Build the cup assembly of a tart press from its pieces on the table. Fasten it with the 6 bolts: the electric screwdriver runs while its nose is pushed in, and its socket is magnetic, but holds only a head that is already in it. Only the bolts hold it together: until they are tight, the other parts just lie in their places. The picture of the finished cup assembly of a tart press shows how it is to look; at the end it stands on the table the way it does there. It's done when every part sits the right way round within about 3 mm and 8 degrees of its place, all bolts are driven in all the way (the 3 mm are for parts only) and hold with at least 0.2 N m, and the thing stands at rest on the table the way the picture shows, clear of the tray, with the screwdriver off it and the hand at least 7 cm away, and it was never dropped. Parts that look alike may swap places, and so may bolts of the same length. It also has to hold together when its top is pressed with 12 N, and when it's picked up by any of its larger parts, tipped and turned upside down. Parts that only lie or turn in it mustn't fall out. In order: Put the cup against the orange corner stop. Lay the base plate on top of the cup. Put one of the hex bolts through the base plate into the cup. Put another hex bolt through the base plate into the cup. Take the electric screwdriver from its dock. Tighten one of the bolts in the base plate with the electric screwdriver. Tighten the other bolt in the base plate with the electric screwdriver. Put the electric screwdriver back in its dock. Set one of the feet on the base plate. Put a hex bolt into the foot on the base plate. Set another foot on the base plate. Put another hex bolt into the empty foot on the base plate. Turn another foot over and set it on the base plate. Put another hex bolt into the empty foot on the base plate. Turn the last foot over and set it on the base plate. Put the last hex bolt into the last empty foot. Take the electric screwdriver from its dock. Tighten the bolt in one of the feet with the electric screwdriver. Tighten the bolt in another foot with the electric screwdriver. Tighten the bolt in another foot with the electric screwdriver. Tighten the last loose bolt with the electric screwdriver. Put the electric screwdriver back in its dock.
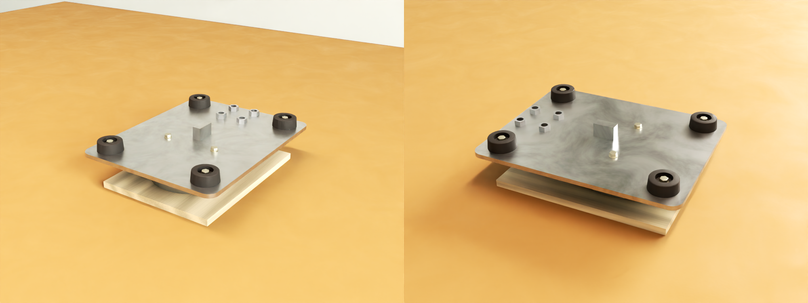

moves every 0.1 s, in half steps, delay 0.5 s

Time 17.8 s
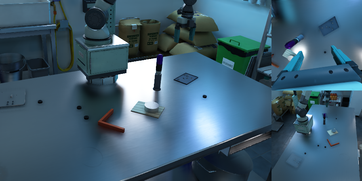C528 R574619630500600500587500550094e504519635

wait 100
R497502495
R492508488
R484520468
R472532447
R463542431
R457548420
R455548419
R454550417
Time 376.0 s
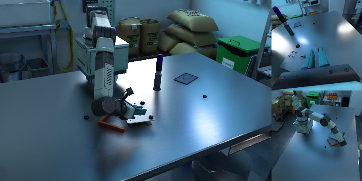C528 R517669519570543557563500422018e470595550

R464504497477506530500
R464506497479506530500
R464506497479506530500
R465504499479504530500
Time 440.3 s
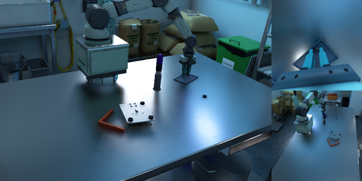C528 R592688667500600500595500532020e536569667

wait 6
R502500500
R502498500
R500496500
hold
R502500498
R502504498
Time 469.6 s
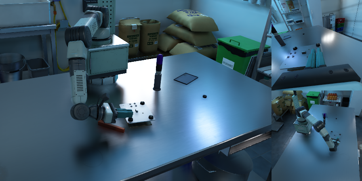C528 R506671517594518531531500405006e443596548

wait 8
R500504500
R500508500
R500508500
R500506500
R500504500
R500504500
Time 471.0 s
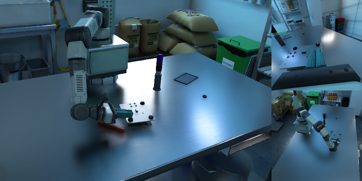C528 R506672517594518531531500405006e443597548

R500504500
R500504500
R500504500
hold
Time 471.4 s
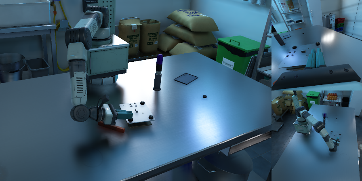C528 R506673517594518531531500405006e443598548

hold
hold
hold
hold
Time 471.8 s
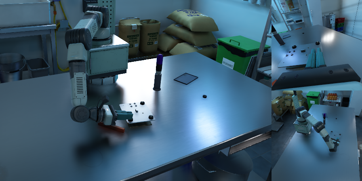C528 R506674517594518531531500405006e443599548

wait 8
R500498498
hold
R501500496
hold
R500500500500500500515
R500498500500500500512
hold
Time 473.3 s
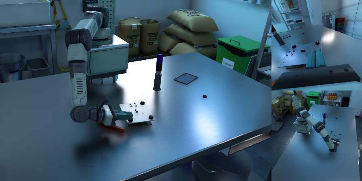C528 R506674517594518531531500405006e443600549

R500500500
hold
hold
hold
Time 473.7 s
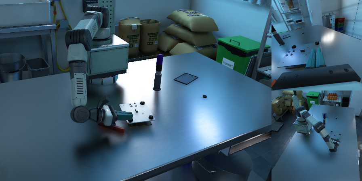C528 R506674517594518531531500405006e443600549

hold
hold
hold
hold
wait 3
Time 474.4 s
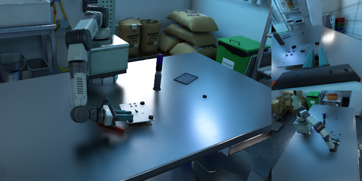C528 R506674516594518531531500405018e443600549

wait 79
R500498500
R500492500
R500482500
R502470500
R506464501
R520476504499496504500
R537492508496490509500
R562506517495484515500
R583508523492480521500
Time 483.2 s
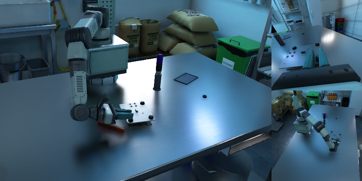C528 R506671517594518531531500405018e443598548

R590510529488480526500
R590510531484480527500
R581508531484480527500
R583506534482480529526
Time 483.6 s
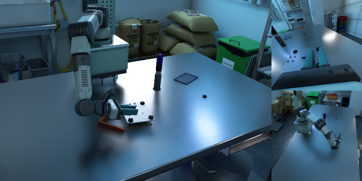C528 R512667518591523535536500407018e446591548

R578506537480482528500
R574506538480482528500
R570506537480484527500
R569506541478484526500
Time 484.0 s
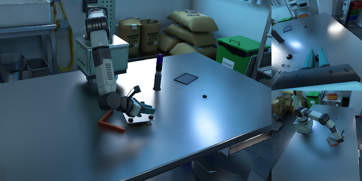C528 R531670524578543545550500413018e464585549

R565508542476484526500
R566506544476482526500
R560506547476484526500
R561504549475484523500
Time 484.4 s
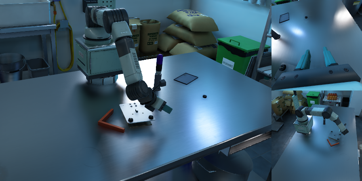C528 R548671532560565547562500421044e483577555

R561508551473484521500
R562508554473484521500
R560508555473484521500
R559508559471482521500
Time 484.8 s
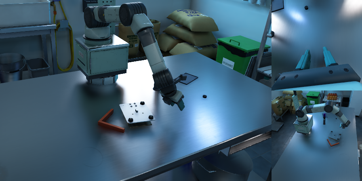C528 R563672541540582541571500430044e501571566

R557508561472482519500
R560508566472484517500
R558508573470482516500
R554508575470482516500
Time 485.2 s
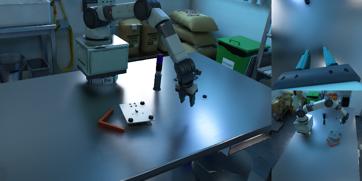C528 R577674553521594527580500439044e518568581

R555508579472482515500
R554508583473480511500
R550506584476480509500
R545508581478482508500
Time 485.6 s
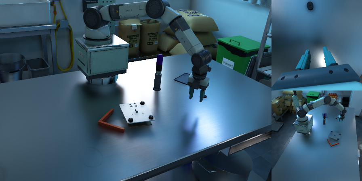C528 R590676567505600508587500451044e532571601

R536510571483484505500
R524510550489490504500
R516514532496494501500
R506516511
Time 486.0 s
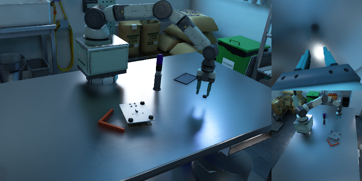C528 R602677585495599487593500464044e541578622

R502514502500500500500
R500508500
hold
hold
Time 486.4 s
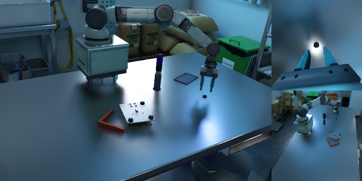C528 R609679598493597475596500474044e543586635

hold
hold
hold
hold
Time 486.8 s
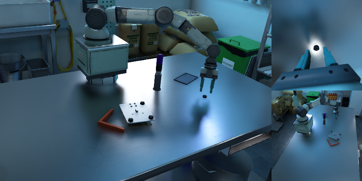C528 R609682599493597475597500474044e544589636

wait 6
R500500500500500500490
R500504500
R498508500
R498510498
R498512498
R500512500
R500512500
R500512500
R500510500
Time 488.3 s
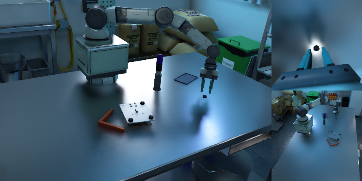C528 R609682599493597475597500474034e544589636

R500510500
R500510500
R500508500
R500506500
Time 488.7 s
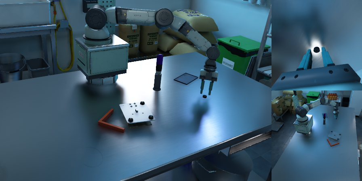C528 R609685599493597475597500474034e544591635

R500504500
R500504500
R500504500
R500504500
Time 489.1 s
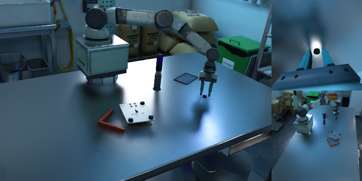C528 R609687599493597475597500474034e544593635

R500500500
hold
hold
hold
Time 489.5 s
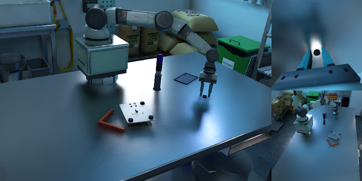C528 R609688599493597475597500474034e544594635

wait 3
R500500500500500500494
hold
hold
R500500500500498500494
hold
R502500500500500500494
hold
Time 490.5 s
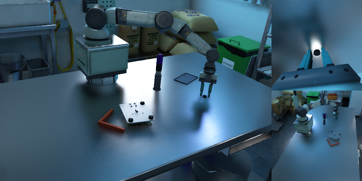C528 R609688599493597475597500474028e544594635

R500500500500500500494
hold
R500500500
hold
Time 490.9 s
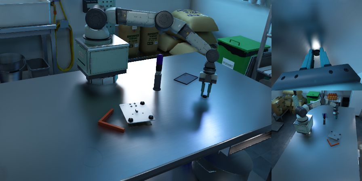C528 R609688599494597475597500475022e544594635

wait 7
R500498500
R500494500
R498488500
R494482499502500498500
R488478500507500497500
R475482501517500497500
R467488501527498495500
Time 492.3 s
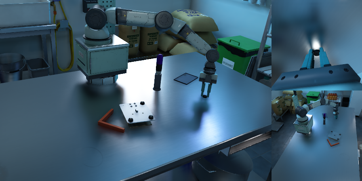C528 R609688599493597475597500475022e544594635

R463490501534498493500
R463492501537498491500
R463492501537498491500
R465494501538498492500
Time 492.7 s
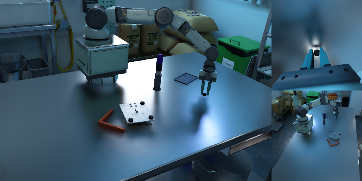C528 R608685599495597477597499475022e544588635

R469496500538498492500
R469496500538498492500
R469496500538498492500
R469494500538498492500
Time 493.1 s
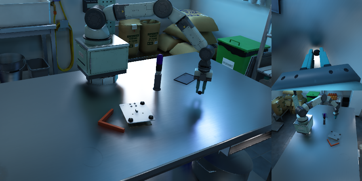C528 R600682599500600500597500476022e540574625

R469496500538498492500
R469498500538498492500
R469500500538498494500
R469500500540498494500
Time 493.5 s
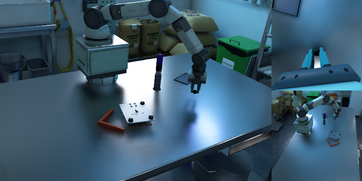C528 R593681599507596528597500478022e534570607

R467500499540496492500
R466502497538498492500
R462506498538498494500
R461506500536498495500
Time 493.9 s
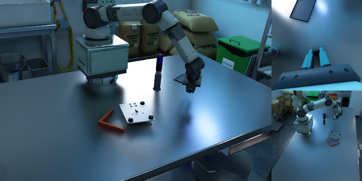C528 R586681599512583554598499479022e527574591

R461508500532498494500
R467510499524498495500
R480512500515498497500
R490512500
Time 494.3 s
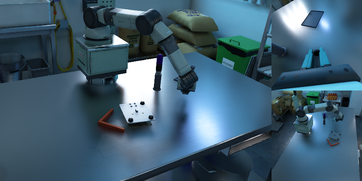C528 R579681599515563576598500481022e520584578

R496510499
hold
R500504500
hold
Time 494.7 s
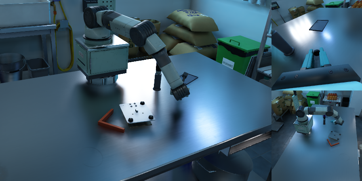C528 R571682599516544589598500482022e514596572

hold
hold
hold
hold
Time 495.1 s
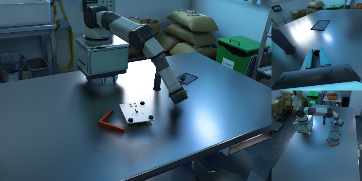C528 R570684599516541590599500483022e513599571

R500502500
R500506500
R500508500
R500508500
R500508500
R500500500
hold
